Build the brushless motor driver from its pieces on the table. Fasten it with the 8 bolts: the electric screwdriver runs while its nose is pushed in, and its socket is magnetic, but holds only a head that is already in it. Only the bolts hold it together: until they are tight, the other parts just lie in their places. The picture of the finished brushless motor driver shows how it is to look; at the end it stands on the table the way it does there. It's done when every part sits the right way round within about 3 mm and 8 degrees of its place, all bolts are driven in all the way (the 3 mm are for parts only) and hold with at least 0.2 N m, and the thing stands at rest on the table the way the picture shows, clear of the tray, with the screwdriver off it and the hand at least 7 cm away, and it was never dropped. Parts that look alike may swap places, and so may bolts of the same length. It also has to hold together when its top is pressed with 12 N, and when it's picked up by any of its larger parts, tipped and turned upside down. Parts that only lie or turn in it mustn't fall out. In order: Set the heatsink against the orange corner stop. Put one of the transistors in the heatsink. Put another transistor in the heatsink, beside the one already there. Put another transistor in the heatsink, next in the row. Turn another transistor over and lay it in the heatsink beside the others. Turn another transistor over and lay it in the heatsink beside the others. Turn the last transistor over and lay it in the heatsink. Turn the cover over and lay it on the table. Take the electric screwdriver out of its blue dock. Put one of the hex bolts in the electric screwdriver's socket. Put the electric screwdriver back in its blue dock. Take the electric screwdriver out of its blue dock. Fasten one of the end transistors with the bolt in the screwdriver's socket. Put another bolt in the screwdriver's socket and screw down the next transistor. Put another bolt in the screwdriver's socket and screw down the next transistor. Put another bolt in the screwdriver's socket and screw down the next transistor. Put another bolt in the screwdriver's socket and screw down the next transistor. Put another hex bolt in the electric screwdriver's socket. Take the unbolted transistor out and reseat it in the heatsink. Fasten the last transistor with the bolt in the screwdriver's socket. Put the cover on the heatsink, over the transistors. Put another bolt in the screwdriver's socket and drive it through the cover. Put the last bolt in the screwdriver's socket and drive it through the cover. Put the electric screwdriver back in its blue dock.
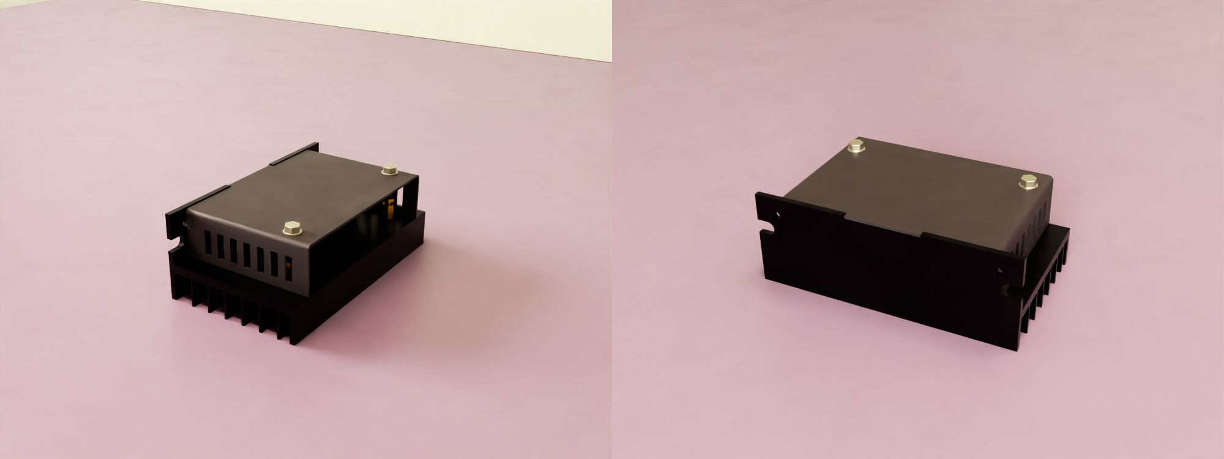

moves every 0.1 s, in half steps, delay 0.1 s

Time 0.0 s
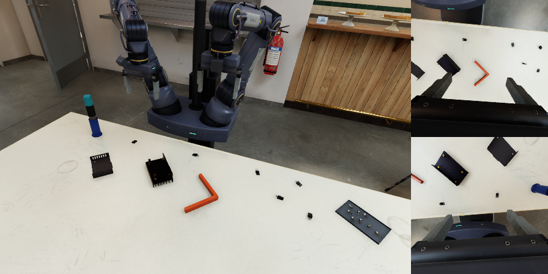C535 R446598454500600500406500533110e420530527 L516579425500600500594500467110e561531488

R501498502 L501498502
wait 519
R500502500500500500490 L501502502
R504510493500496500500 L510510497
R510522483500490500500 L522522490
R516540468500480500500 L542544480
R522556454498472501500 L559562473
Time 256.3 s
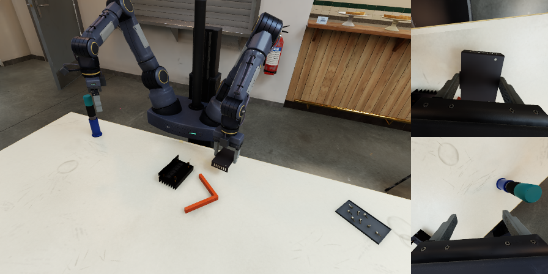C535 R397616462500600500457500590092e410532535 L532652428500600500587500450076e559534472

L501504502
hold
hold
hold
hold
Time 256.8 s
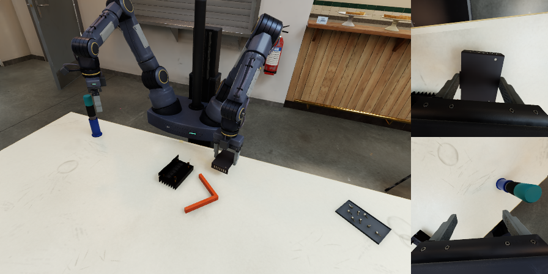C535 R397616462499600500457500590092e410532535 L532654428500600500587500450076e559535471

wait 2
L501502502
L501510502
L501518502
L501524502
L501522502
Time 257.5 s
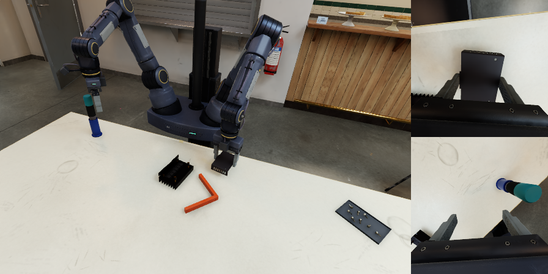C535 R397616462499600500457500590092e410532535 L532657428500600500587500450076e558536469

L501516502
L501506502
hold
hold
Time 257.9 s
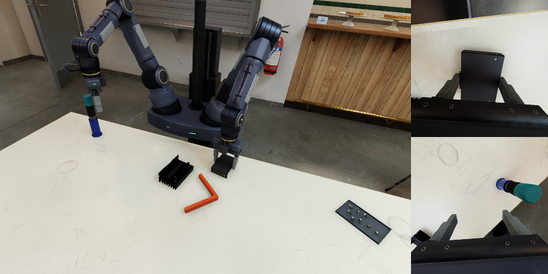C535 R397616462499600500457500590092e410532535 L532660429500600500587500450076e557537466

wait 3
L500500500
L500504500
L501508502
L501508502
L502508501
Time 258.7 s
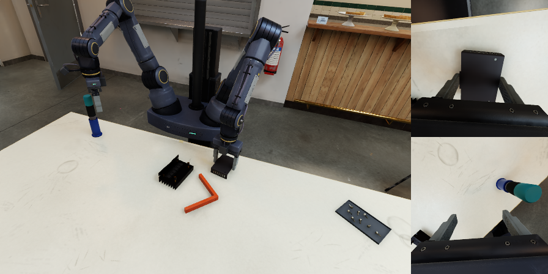C535 R397616462499600500457500590092e410532535 L532661428500600500587500450076e557537465

L502508501
L501498502
hold
hold
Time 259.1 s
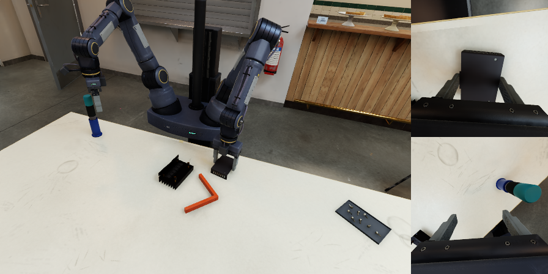C535 R397616462499600500457500590092e410532535 L532662429500600500587500450076e557538464

hold
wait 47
L502500501498500501516
hold
hold
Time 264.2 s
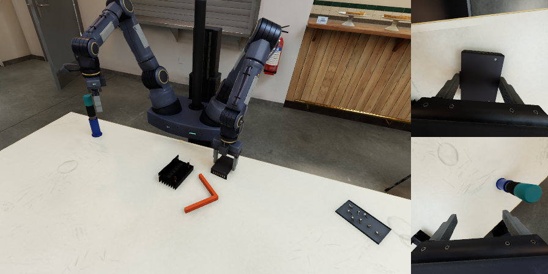C535 R397616462499600500457500590092e410532535 L532662429500600499587500450076e557537464

hold
hold
hold
L498496501
L500492500
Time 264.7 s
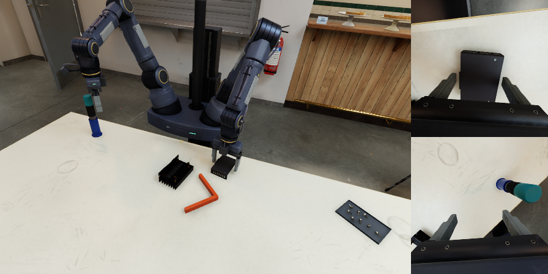C535 R397616462499600500457500590092e410532535 L532662429500600499587500450092e557537464

L501480502
L501462504
L501442502
L500426500
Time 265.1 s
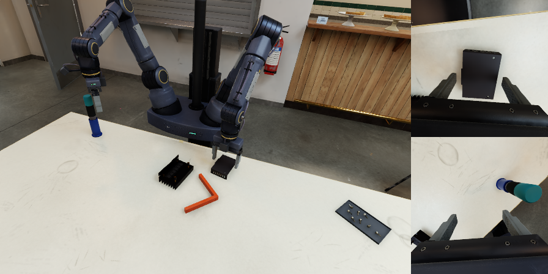C535 R397616462499600500457500590092e410532535 L532656429500600499587500450092e558536468

L500424500
L498438501
L500462500
L501484502
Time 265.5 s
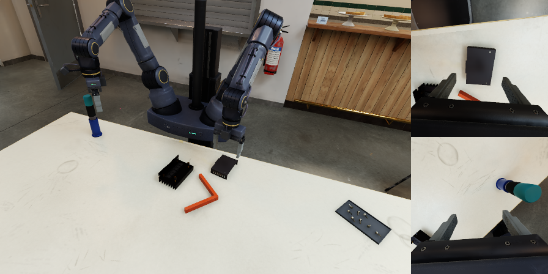C535 R397616462499600500457500590092e410532535 L532643428500600499587499450092e562532480

hold
hold
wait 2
B500501500
B501509500
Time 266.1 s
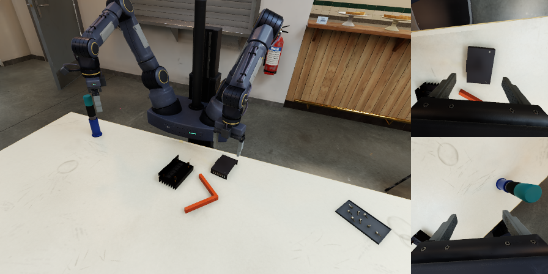C535 R397616462499600500457500590092e410532535 L532641428500600499587500450092e562532481

B504523500
B506538500
B508550500
B509556500
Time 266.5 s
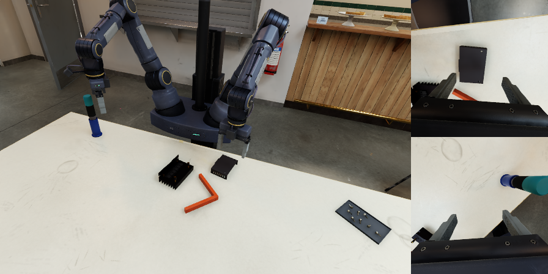C535 R404616458500600500457500590092e418532531 L539641425500600499587499450092e570532477

B510558500
B509555500
B508550500
B506538500
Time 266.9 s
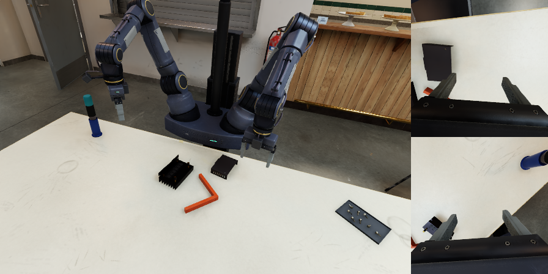C535 R423616448499600500457500590092e439532520 L558641414500600499587500450092e591532465

B504524500
hold
hold
hold
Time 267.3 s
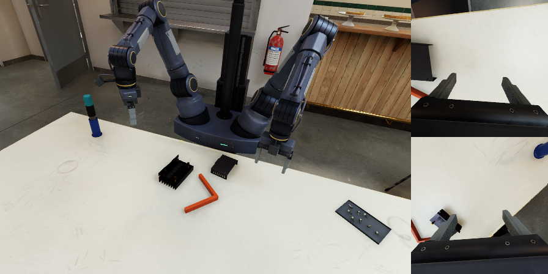C535 R436616441499600500457500590092e449532514 L571641407500600499587500450092e601532460

hold
hold
hold
hold
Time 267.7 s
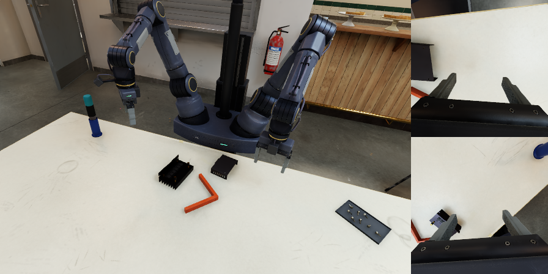C535 R435616441499600500457500590092e449532515 L570641408500600499587500450092e600532460

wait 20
R501498502500500500468
R492498508500496500500
R480498516500492500500
R457496531500484500500
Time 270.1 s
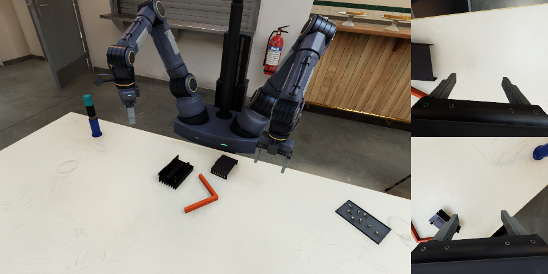C535 R435616442499600500456500590085e449532515 L570641408500600499587500450092e600532460

R435494543500476500500
R420490554500470500500
R418488556500468500500
R415486559500466500500
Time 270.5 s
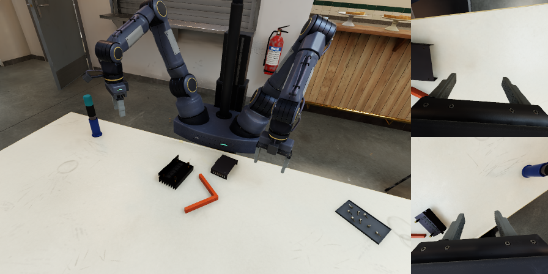C535 R420614451500600500441500580060e450532519 L570641408500600499587500450092e600532460

R415486561500466500500
R415486561501466502500
R417486559501466502500
R415488559500466500500
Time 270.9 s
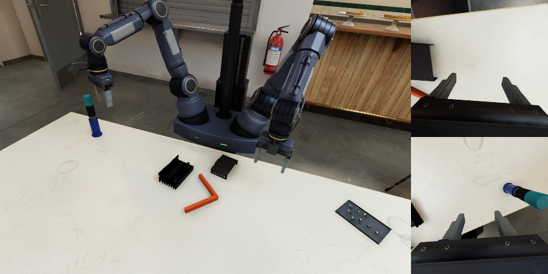C535 R403612463500600500423500564060e451532521 L570641408500600499587500450092e600532460

R413490560500466500500
R418490556500468500500
R422490555501468502500
R438492545501474502500
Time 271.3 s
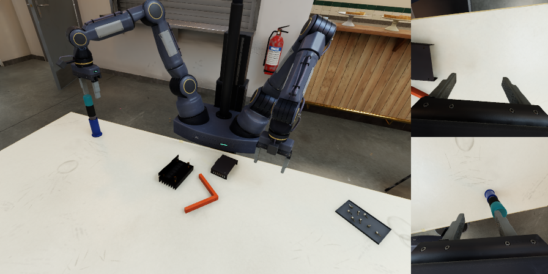C535 R385610474501600499410501544060e448533520 L570641408500600499587500450092e600532460

R457494533501482502500
R478494517500490500500
R492496508
hold
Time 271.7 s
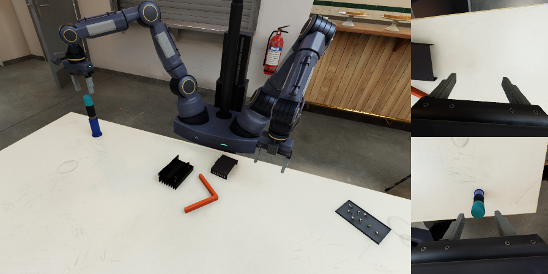C535 R376609480501600499406501533060e444534518 L570641408500600499587500450092e600532460

hold
hold
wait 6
R502500501
R502504501
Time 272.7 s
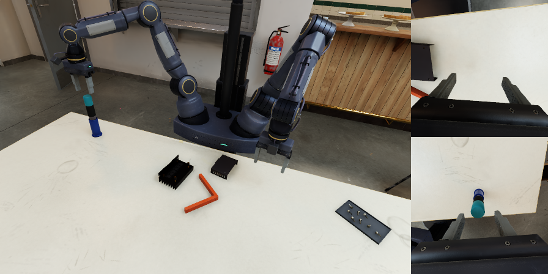C535 R377609480500600500406501533060e444534518 L570641408500600499587500450092e600532460

R504512501
R506526500501500502500
R508538500
R506546500
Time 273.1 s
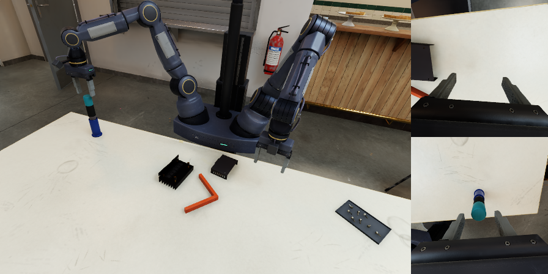C535 R377613480500600500406500533060e444534518 L570641408500600499587500450092e600532460

R504552501
R501554502
R501548502
R501536502
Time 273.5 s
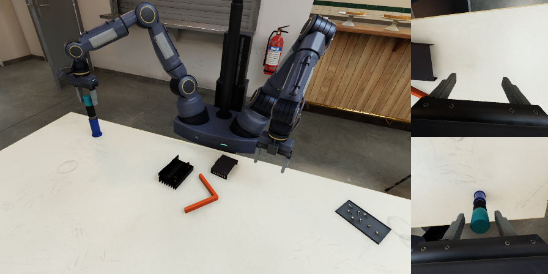C535 R378624480500600500406500533060e442536516 L570641408500600499587500450092e600532460

R501522502
hold
hold
R502498501
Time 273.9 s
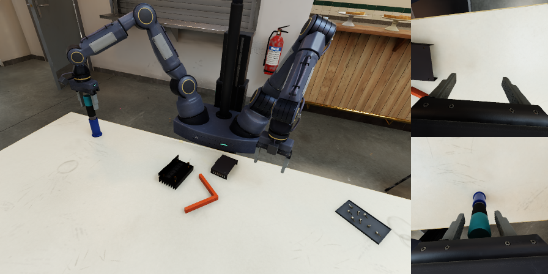C535 R378628480500600500406500533060e440537515 L570641408500600499587500450092e600532460

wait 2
R502498501500500500460
R501498502500500500460
R501498502500500500460
R501498502500500500460
R502498501500500500460
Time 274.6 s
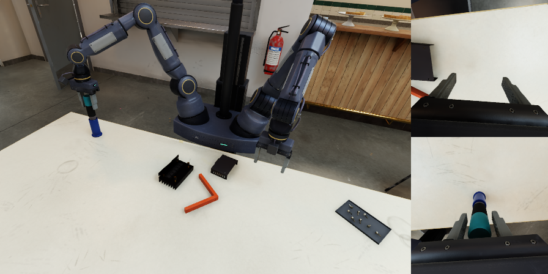C535 R378628480500600500406500533042e440537515 L570641408500600499587500450092e600532460

R502498501500500500490
R502498501500500500490
R502498501500500500490
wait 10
L502496501
R502488501e499490502 L502488501e500488500
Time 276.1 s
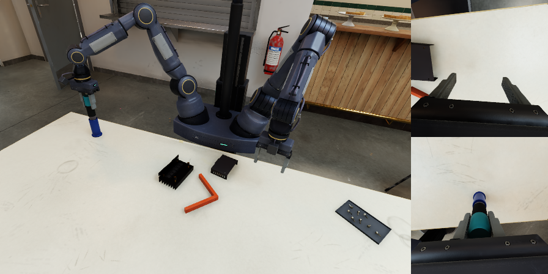C535 R378628480500600500406500533033e440536515 L570641408500600499587500450092e600532460

R502472501e499474502 L501474502e499474498
R501454502e499456502 L501458502e499458496
R501440502e500444500 L502446501e499446496
R501434502e500436500 L502438499e499436496
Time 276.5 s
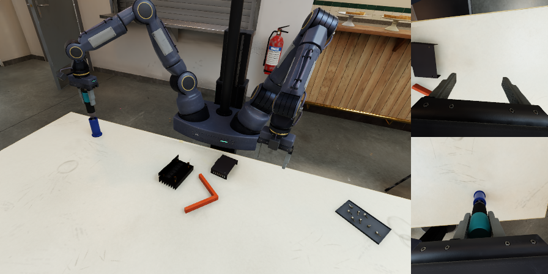C535 R378622480500600500406500533033e440532515 L570635408500600499587500450092e600527461

R502432499e498430501 L502436501e500430494
R502432501e496426499 L502436501e501426489
R501434502e492422500 L502438501e502422485
R501444502e487426499 L503448503e503426481
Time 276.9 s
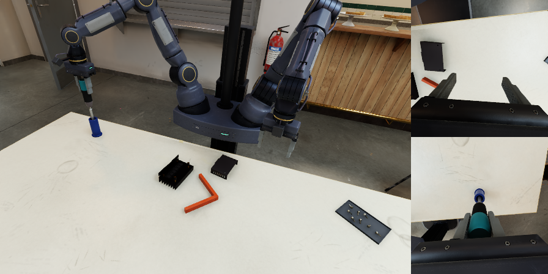C535 R378608480500600500406500533033e441521515 L570621407500600499587500450092e600516463

R502456501e487434499 L501456504e504432478
R502472501e487448499 L503474503e504448478
Re487464499 L502488501e503464481
hold
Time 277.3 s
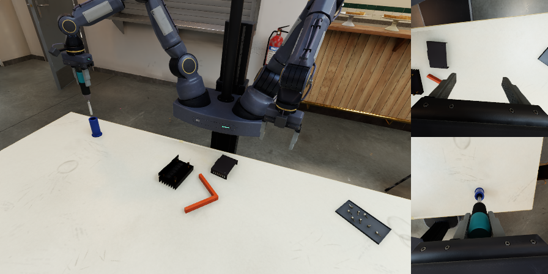C535 R378601480500600500406500533033e441511515 L570614408500600499587500450092e600507462

hold
hold
hold
hold
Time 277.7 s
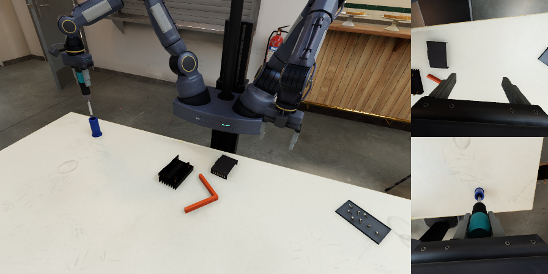C535 R378601480500600500406500533033e440509515 L570614408500600499587500450092e600505460

hold
hold
hold
hold
hold
hold
hold
hold
hold
hold
hold
hold
hold
hold
hold
hold
hold
hold
hold
hold
hold
hold
hold
hold
hold
hold
hold
hold
hold
hold
hold
hold
hold
hold
hold
hold
hold
hold
hold
hold
hold
R502496501
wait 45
R507496496 L508502500500498500460
R519494486498502501500 L521506494498496501460
R539494470 L541516482496490499460
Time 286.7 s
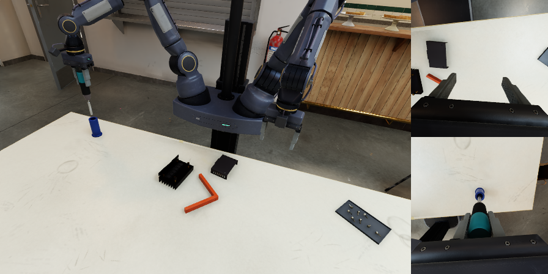C535 R378601480500600500406500533033e440509515 L570614408500600499587499451092e600505460

R560494456500504500500 L561526474491486498500
R579496442 L578534466489482499460
R588492438500504500500 L587538463489480499460
R592492437500506500500 L593540461490478501460
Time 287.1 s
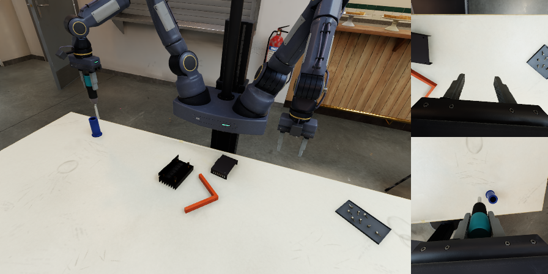C535 R391600469500600500406500535033e444507516 L584620401501600493592496460052e601505458

R592494435 L593540461490478501460
R589496433499504498500 L593538461487478499468
R588496436499504498500 L587536463487478499500
R590496435499506498500 L592536464488478501500
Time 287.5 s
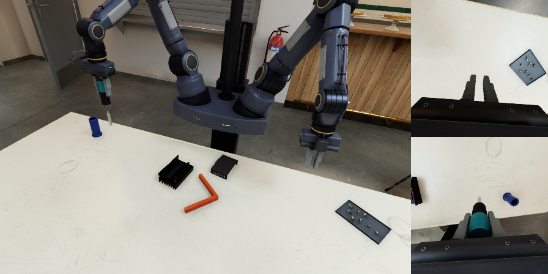C535 R410600455500600500408500539033e446506516 L603629393502599486597494476011e603509451

R588496438500506500500 L591536462488480501500
R590494435498504501500 L593538461488480501500
R590494437498504501500 L591538462488480501500
R591494439499504498500 L592538464488478501500
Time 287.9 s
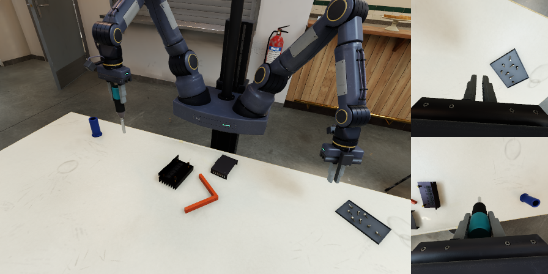C535 R428599442499600500409500542033e446506511 L622637385503598479599495491011e609515444

R587496440499504498500 L589538462488478503500
R585498439500506500500 L591540462488480503500
R584498437500506500500 L592540464488480503500
R586496436 L584538466488480503500
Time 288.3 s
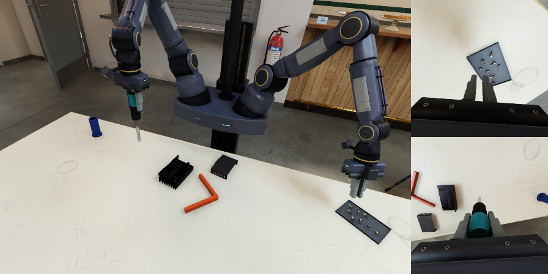C535 R447599428499600501411499546033e446507501 L641645376505596472600497507011e619525438

R584494437498504499500 L569536472488482503500
R583494439498506501500 L550532480490486503500
R583494441 L528522490
R569496451499504498500e517518441 L509510495
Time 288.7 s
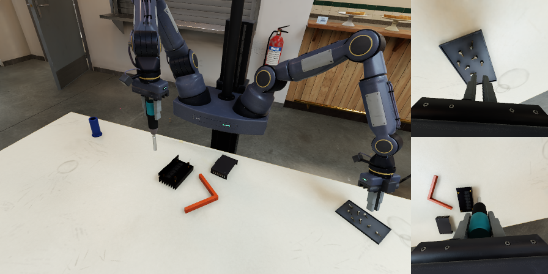C535 R463599416500600500412500548033e449510488 L654652371506594467598500518011e629536435

R547496466
R524496483
L499496504
hold
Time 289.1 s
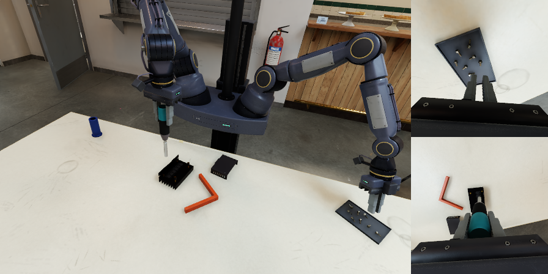C535 R474599408500600500413500550033e452512479 L655654370506594466598500518011e630538435

hold
hold
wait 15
L499502502500498500500
L499510502500492500500
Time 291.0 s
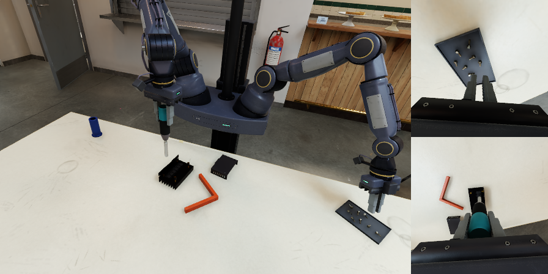C535 R474598408500600500413500550033e452512479 L655654370506594466598500518011e630537435

L499522502500486500500
L499530502500484500500
L499532502499486498500
L501522502
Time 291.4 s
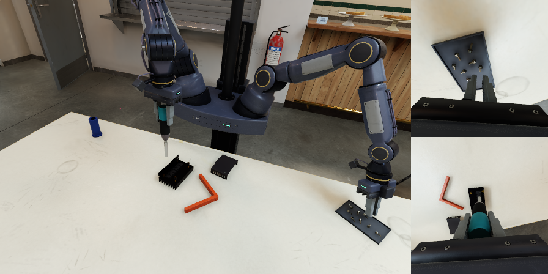C535 R474598408500600500413500550033e452512479 L655659371509594467596500528011e629540431

L497512503
hold
L499498502
hold
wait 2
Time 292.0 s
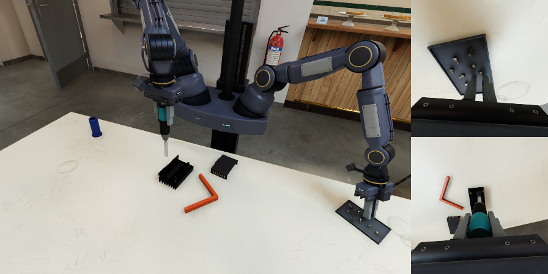C535 R474598408500600500413500550033e452512479 L655662370511594467596499529011e628542429

L499498502
L499502502
L498504501
L499506502
L499506502501498502500
L499506502
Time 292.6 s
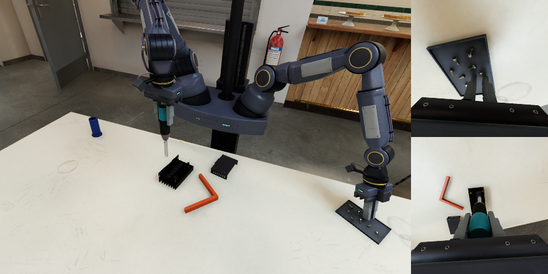C535 R474598408500600500413500550033e452512479 L655663370511594467596499529011e628543429

hold
L499498502
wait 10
L499498502500500500489
hold
hold
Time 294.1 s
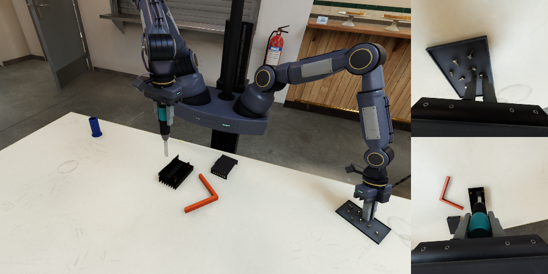C535 R474598408500600500413500550033e452512479 L655664370510594467595500530011e629543429

hold
hold
hold
hold
L501492502
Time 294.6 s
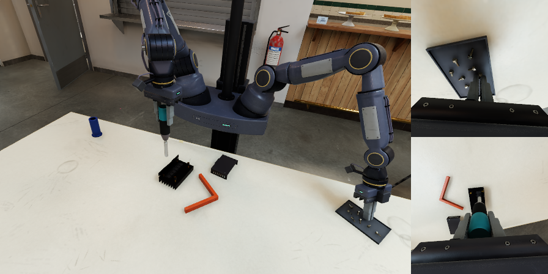C535 R474598408500600500413500550033e452512479 L655664371510594468595500530003e629543429

L499484502
L499470502
L499460502
L501462502
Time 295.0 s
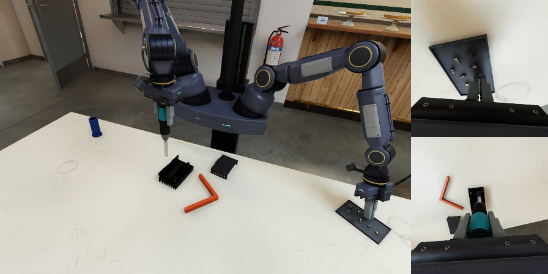C535 R474598408500600500413500550033e452512479 L655661371510594467595500530003e628541430

L501472502
L501484502
hold
hold
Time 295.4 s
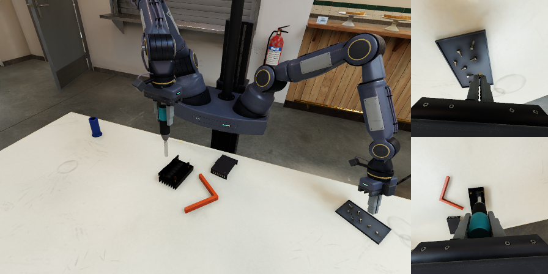C535 R474598408500600500413500550033e452512479 L655655371510594468595500530003e627537431

hold
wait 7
L495496504
L485492504501500502500
L465488508502498508500
